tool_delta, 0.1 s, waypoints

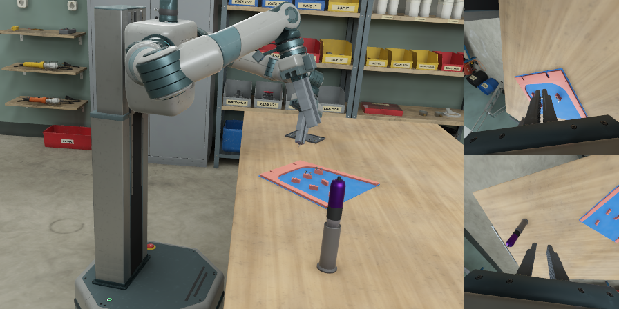R 220 320 1212, 36 90 -22, 40 6 91, 27. L 278 537 1751, -18 76 -62, 78 49 38, 6. Base. Camera 632, 2 33 94, 100 -6 0

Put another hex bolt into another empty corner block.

R500500500499501500500 L463461540498499542494 B500500500
